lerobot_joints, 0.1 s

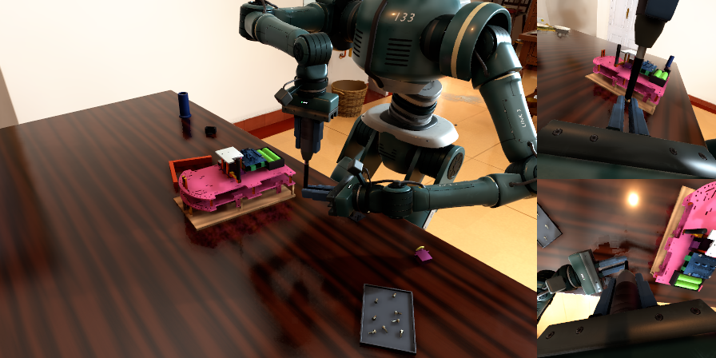R joints 95 0 -92 79 -84 89 59, 438 79 221, 0 0 -100, 34 -94 0, 32. L joints 10 42 -33 103 -66 38 -79, 435 89 100, 33 -92 -22, -94 -34 0, 9. Torso joints 390. Base. Camera 1031 685 634, -53 -67 -51, -78 62 0
{"right_j1.pos": 95.2, "right_j2.pos": 0.2, "right_j3.pos": -92.2, "right_j4.pos": 78.7, "right_j5.pos": -84.4, "right_j6.pos": 89.0, "right_j7.pos": 58.6, "right_grip.pos": 29, "left_j1.pos": 10.1, "left_j2.pos": 42.4, "left_j3.pos": -33.0, "left_j4.pos": 102.6, "left_j5.pos": -65.7, "left_j6.pos": 38.3, "left_j7.pos": -78.8, "left_grip.pos": 9, "t1.pos": 390.3, "forward.pos": 0.0, "left.pos": 0.0, "turn_left.pos": 0.0}

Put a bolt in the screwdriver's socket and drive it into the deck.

{"right_j1.pos": 95.5, "right_j2.pos": 0.2, "right_j3.pos": -91.7, "right_j4.pos": 78.8, "right_j5.pos": -83.9, "right_j6.pos": 89.4, "right_j7.pos": 58.6, "right_grip.pos": 0, "left_j1.pos": 9.9, "left_j2.pos": 42.4, "left_j3.pos": -33.0, "left_j4.pos": 102.6, "left_j5.pos": -65.6, "left_j6.pos": 38.3, "left_j7.pos": -79.0, "left_grip.pos": 9, "t1.pos": 390.4, "forward.pos": -0.1, "left.pos": -0.2, "turn_left.pos": 0.0}
